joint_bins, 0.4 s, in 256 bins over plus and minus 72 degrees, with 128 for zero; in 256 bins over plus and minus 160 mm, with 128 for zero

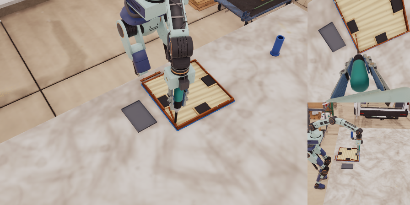R joints 26 60 -3 46 3 74 -16, 632 -307 164, 0 1 -100, 22 98 1, 35. Torso joints 344. Base. Camera 1214 -796 1099, -53 34 -78, 56 83 -1

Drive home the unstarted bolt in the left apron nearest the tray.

128 128 128 128 128 128 128 0 128 128 128 128
